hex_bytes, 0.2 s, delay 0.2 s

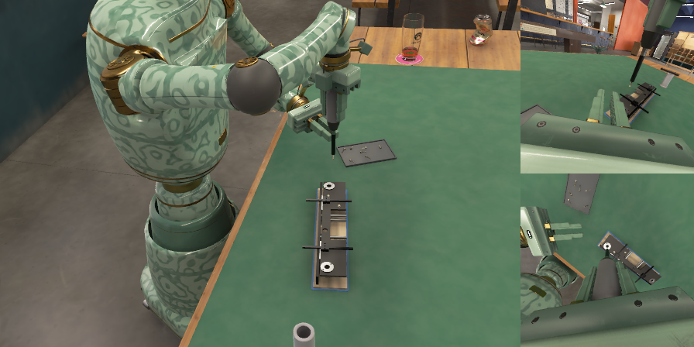R 118 603 972, 0 100 0, 70 0 -72, 33. L 124 729 1067, 55 14 -83, -83 1 -55, 12. Base. Camera 856, -5 62 78, 100 9 0

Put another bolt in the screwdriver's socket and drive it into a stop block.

72A8608FE800800800FDD79372F8177974AF8D4E39800800800
